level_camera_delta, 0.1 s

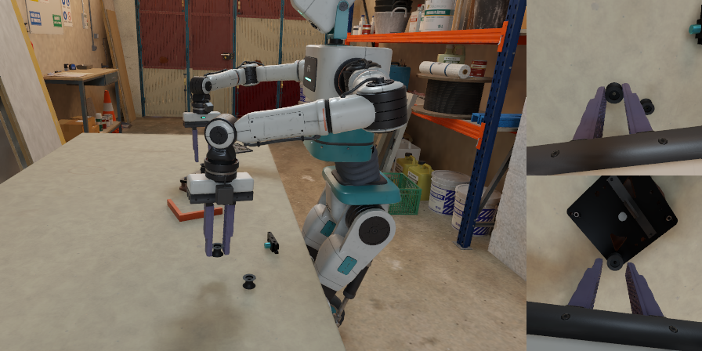R -204 408 1371, 3 100 -3, -95 2 -30, 38. L -84 424 747, -5 100 1, 95 4 32, 26. Base. Camera 491, 1 32 95, 100 -4 0

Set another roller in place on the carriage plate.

R490480516500500500505 L483497548501509501474 B500500500
